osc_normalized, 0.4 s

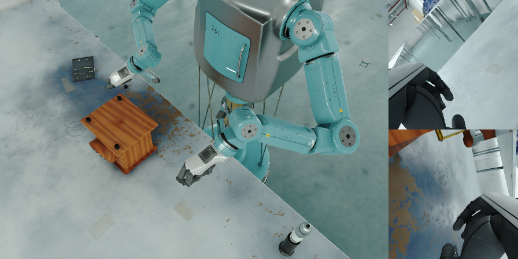R 401 -309 88, -6 -55 -83, 99 -16 4, 15, tips 17 26 106, 17 68 108, 6 44 74. L 513 271 237, 16 -3 -99, -97 17 -16, 15, tips 17 -26 106, 18 -68 108, 6 -44 74. Base. Camera 802 579 1042, -40 -44 -80, -74 67 1

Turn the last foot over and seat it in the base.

[-0.264, -0.159, -0.288, -0.165, 0.020, -0.137, 0.70, 0.000, 0.000, 0.000, 0.000, 0.000, 0.000, 0.000, 0.000, 0.000, 0.000, 0.000, 0.000, 0.000, 0.000, 0.000, 0.67, 0.000, 0.000, 0.000, 0.000, 0.000, 0.000, 0.000, 0.000, 0.000, 0.000, 0.000, 0.000]
